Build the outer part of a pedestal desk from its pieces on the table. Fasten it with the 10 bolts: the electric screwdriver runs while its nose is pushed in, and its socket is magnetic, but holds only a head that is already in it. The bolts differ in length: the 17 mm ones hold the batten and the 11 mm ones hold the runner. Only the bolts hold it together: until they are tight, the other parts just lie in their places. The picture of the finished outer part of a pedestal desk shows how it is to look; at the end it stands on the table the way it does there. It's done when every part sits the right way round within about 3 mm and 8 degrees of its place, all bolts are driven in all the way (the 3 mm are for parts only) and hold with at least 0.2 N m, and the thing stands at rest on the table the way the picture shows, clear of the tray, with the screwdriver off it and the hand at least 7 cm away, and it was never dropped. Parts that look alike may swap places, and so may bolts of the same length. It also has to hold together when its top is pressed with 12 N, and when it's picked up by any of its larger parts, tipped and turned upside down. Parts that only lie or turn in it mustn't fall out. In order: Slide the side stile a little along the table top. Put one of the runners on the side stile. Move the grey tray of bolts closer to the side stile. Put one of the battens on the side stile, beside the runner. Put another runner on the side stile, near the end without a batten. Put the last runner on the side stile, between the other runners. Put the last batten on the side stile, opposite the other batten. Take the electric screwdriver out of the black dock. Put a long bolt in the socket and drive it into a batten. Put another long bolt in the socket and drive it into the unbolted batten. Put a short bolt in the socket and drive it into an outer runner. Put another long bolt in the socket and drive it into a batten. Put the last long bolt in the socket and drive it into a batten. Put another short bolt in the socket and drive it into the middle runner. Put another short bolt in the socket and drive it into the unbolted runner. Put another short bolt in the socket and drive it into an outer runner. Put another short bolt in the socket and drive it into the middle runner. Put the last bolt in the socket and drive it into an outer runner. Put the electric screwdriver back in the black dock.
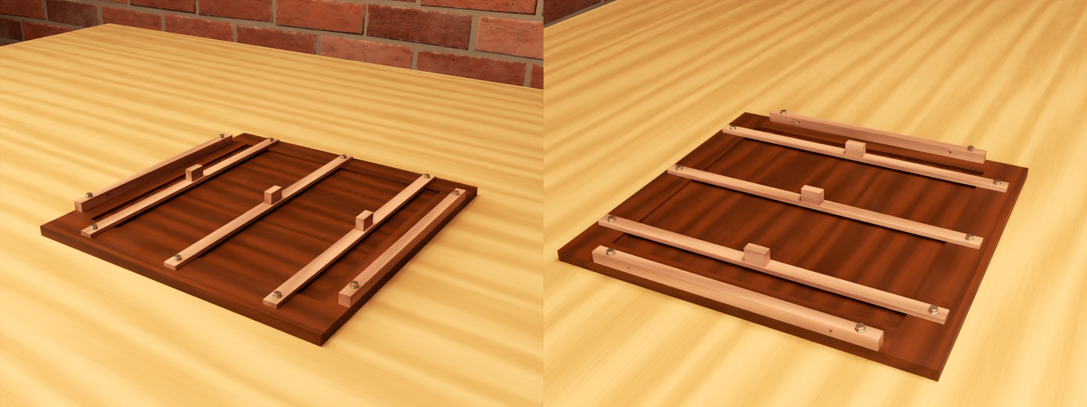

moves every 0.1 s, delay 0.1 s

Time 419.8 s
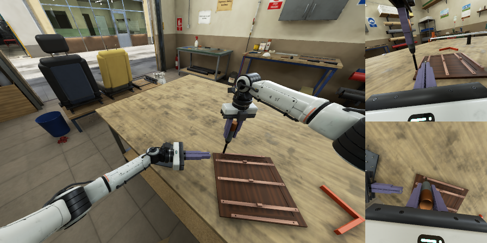C539 R559603354502600505600497507030e588540283 L538625338600509504504500400002e423599278

hold
hold
hold
hold
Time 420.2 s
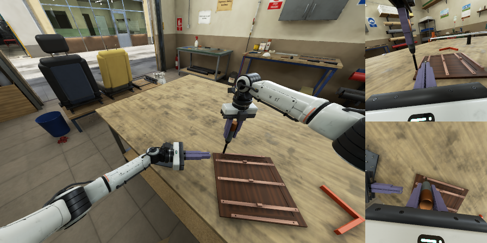C539 R559603354502600505600497507030e588540283 L537625338600509504504500400002e423599278

R500506498
hold
R500507498
hold
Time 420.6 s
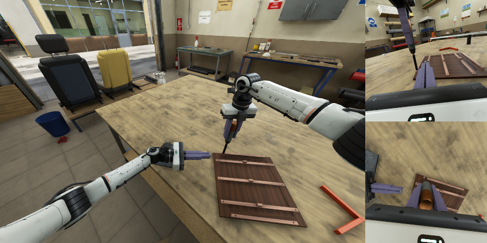C539 R559603354503600505600497507030e588540283 L537625338600509504504500400002e423599278

hold
hold
hold
R501507498
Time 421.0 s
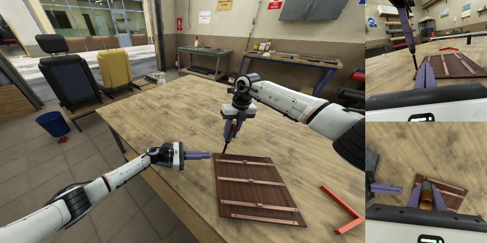C539 R559603354503600505600497508030e588540283 L537625338600509504504500400002e423599278

hold
R501506499
hold
hold
